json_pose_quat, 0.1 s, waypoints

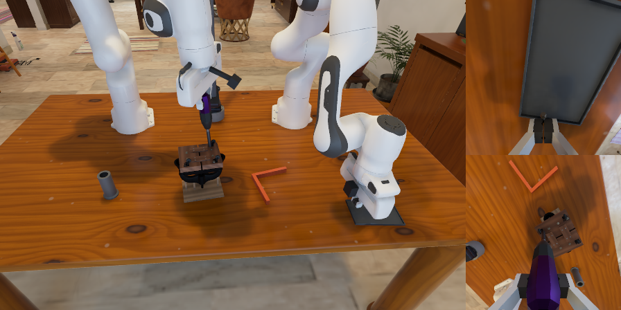R 434 -24 313, -4 7 -100, 92 -40 -6, 32. L 584 431 35, 0 0 -100, 99 12 0, 2. Camera 1118 3 669, -78 6 -63, 7 100 1
{"right": {"position": [0.434, -0.024, 0.313], "rotation": [0.039, -0.836, -0.547, -0.004], "gripper": 0.032}, "left": {"position": [0.584, 0.431, 0.035], "rotation": [0.000, 0.662, 0.750, 0.000], "gripper": 0.002}}

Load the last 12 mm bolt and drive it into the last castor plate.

{"right": {"position": [0.435, -0.025, 0.312], "rotation": [0.037, -0.836, -0.547, -0.004], "gripper": 0.024}, "left": {"rotation": [0.000, 0.658, 0.753, 0.001], "gripper": 0.001}}
